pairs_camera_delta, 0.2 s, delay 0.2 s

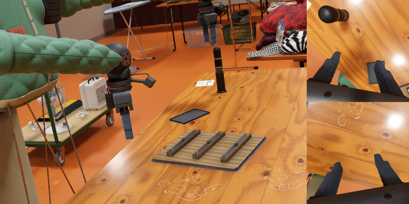R -71 81 1286, 15 95 28, 13 26 -96, 60. L 254 -276 2040, 15 94 29, 29 24 -93, 64. Camera 635, -15 -95 -29

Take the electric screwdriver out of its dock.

R: position x=+0 y=+0 z=+0 | L: position x=+24 y=-25 z=+67 rotation rx=+0.1 ry=+0.1 rz=-0.2
